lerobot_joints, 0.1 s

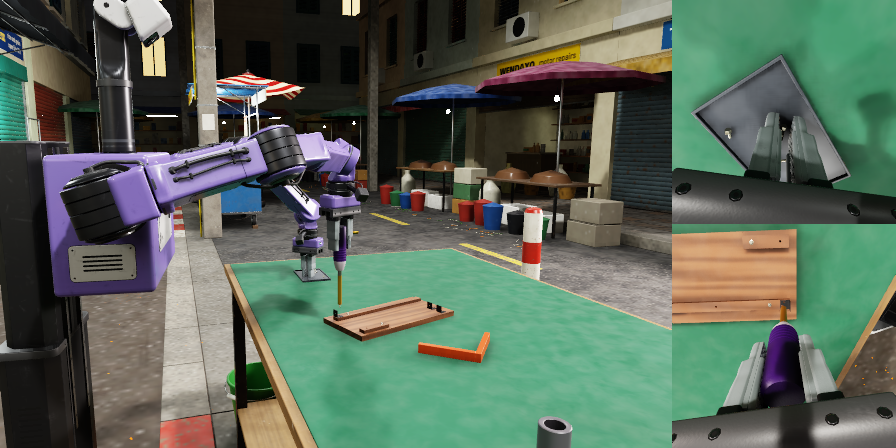R joints 107 -7 76 59 -35 -102 -28, 520 106 965, -1 2 -100, -84 -54 0, 31. L joints 115 36 -12 61 11 -57 33, 511 580 775, 0 0 -100, -80 60 0, 12. Torso joints 696. Base. Camera 268 -1093 1203, 20 97 -15, 98 -20 0
{"right_j1.pos": 106.7, "right_j2.pos": -6.8, "right_j3.pos": 76.3, "right_j4.pos": 58.6, "right_j5.pos": -34.5, "right_j6.pos": -102.3, "right_j7.pos": -28.2, "right_grip.pos": 33, "left_j1.pos": 115.1, "left_j2.pos": 36.3, "left_j3.pos": -12.2, "left_j4.pos": 61.5, "left_j5.pos": 11.0, "left_j6.pos": -56.7, "left_j7.pos": 33.3, "left_grip.pos": 13, "t1.pos": 695.7, "forward.pos": 0.0, "left.pos": 0.0, "turn_left.pos": 0.0}

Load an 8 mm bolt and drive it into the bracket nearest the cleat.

{"right_j1.pos": 106.7, "right_j2.pos": -6.6, "right_j3.pos": 76.3, "right_j4.pos": 59.0, "right_j5.pos": -34.7, "right_j6.pos": -102.1, "right_j7.pos": -28.2, "right_grip.pos": 23, "left_j1.pos": 115.3, "left_j2.pos": 36.3, "left_j3.pos": -12.3, "left_j4.pos": 61.5, "left_j5.pos": 11.0, "left_j6.pos": -56.8, "left_j7.pos": 33.3, "left_grip.pos": 13, "t1.pos": 695.7, "forward.pos": 0.0, "left.pos": 0.0, "turn_left.pos": 0.0}
